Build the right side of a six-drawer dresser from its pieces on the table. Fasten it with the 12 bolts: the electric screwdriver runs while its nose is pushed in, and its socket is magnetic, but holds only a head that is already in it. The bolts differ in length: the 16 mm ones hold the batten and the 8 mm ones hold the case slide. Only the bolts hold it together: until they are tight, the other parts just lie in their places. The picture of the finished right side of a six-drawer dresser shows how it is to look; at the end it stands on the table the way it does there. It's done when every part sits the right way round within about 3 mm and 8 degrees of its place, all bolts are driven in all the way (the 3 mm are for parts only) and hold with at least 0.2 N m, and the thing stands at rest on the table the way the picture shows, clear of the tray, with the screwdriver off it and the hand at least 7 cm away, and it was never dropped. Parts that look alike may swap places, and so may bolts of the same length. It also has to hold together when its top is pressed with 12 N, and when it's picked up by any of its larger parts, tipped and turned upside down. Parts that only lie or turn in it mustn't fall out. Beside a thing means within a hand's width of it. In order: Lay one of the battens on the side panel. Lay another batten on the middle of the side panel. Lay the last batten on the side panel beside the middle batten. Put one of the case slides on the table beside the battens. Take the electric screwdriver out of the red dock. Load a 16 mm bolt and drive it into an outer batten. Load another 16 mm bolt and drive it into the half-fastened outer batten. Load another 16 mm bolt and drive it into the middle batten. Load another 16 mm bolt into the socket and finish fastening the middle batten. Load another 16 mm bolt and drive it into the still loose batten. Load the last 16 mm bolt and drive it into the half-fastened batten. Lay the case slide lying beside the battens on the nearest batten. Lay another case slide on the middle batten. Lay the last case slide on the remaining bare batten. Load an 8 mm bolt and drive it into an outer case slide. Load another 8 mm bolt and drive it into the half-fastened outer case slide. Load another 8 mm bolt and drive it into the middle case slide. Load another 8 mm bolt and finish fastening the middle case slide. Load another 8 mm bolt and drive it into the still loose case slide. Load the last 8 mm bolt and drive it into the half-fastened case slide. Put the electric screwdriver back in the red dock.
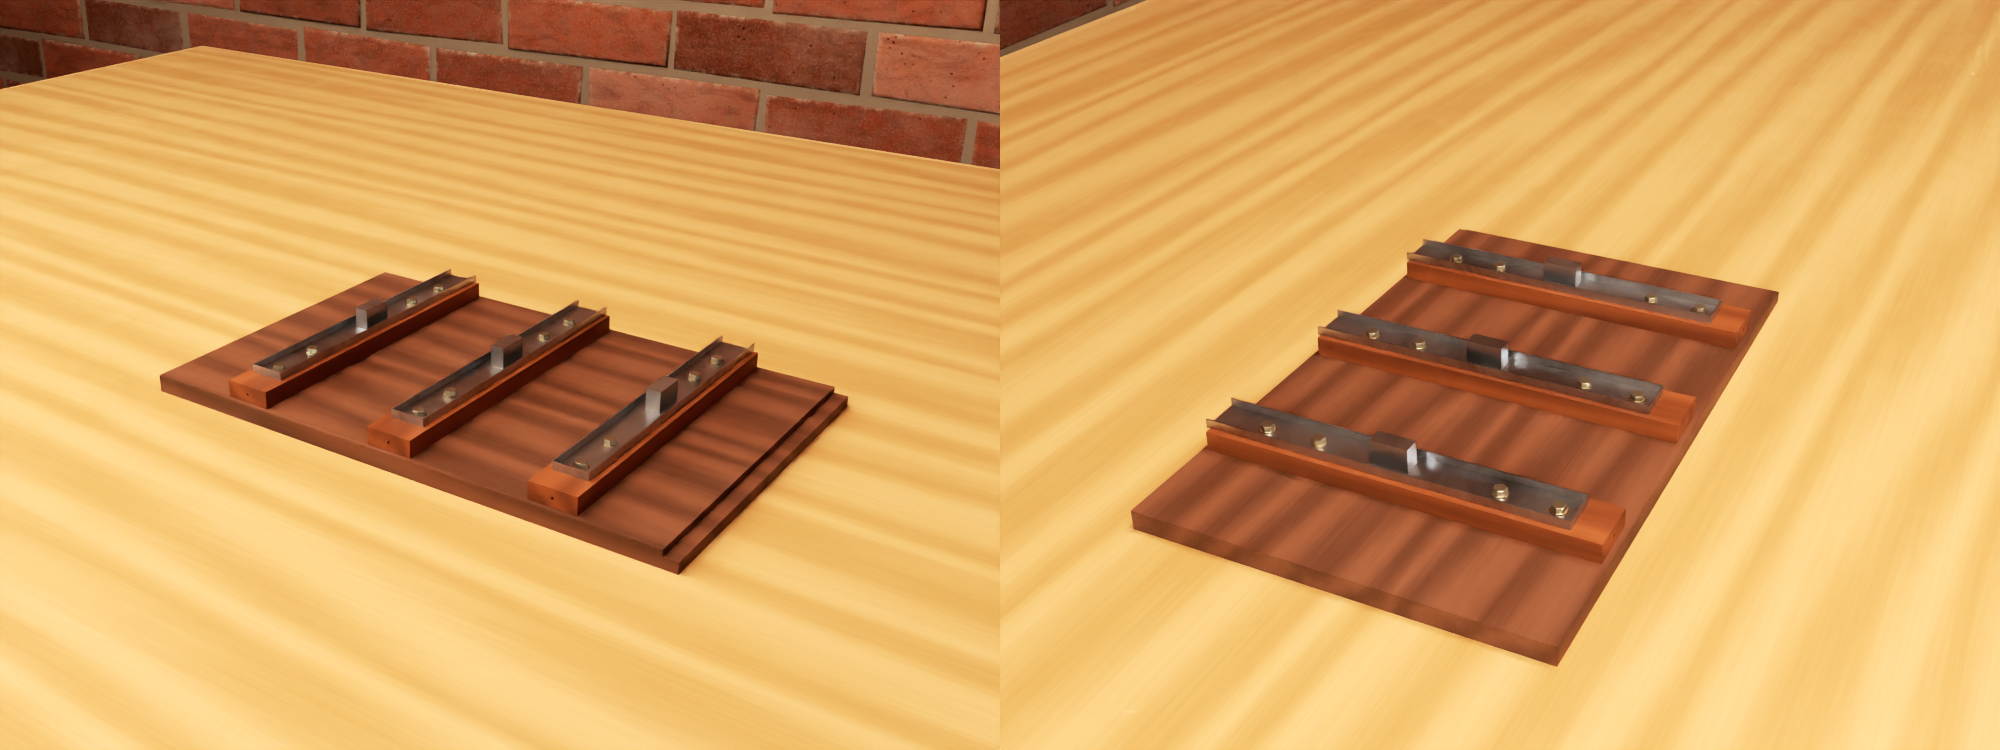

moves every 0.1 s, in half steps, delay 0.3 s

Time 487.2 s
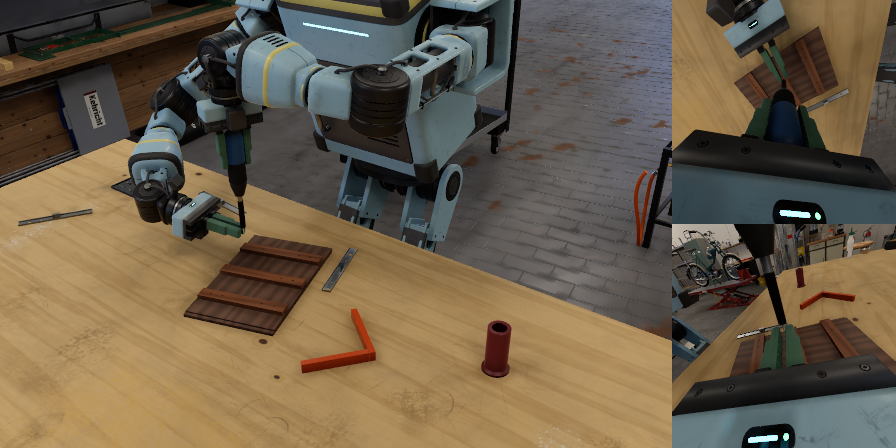C530 R448682563591513460459500409007e402648657 L450645563500600500590500544035e517601525

R441512567516502520500 L519516458500486500500e532504480
R443514573518502526500 L525524442500480500500
R443514575520502528500 L531526430500472500500
R443514577520502526500 L535528425500470500500
R443516579518502526500 L537528425498470500500
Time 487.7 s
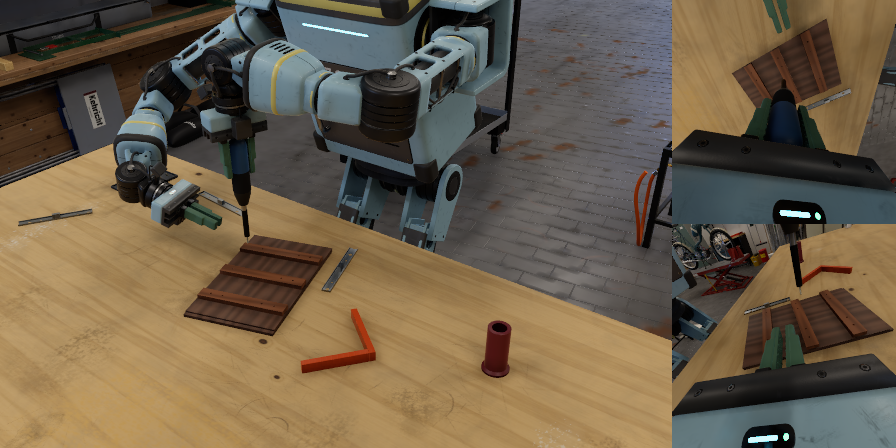C530 R434685578587530461458504409007e395640669 L453648556500600500585500552035e521602523

R441516581518502526500e485448558 L537530429498472500500
R441516581520504526500 L531530438500476500500
R441514577518504526500 L521530454500482500500
R441512577518504528500 L512530472500488498500
R437508577518504528500 L504522486
